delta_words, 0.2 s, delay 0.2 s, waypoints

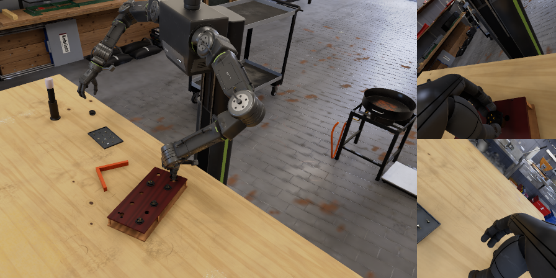R -481 885 1572, 0 100 0, -70 0 -71, 42, tips 12 12 104, 20 67 105, 5 67 105, -8 34 55, -18 33 50. L -58 955 1123, 0 100 2, 13 2 -99, 17, tips 12 -22 104, 20 -51 106, 5 -52 105, -8 -35 51, -18 -34 47. Base. Camera 1787, 4 57 82, 100 -8 0

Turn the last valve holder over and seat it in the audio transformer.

R right 0 close 1t500500500i500500500m500500500r500500500l500501499 L right 2 down 9 near 1 ccw 1 close 14t500496499i500503499m500501500r500500500l500500500 B500499500
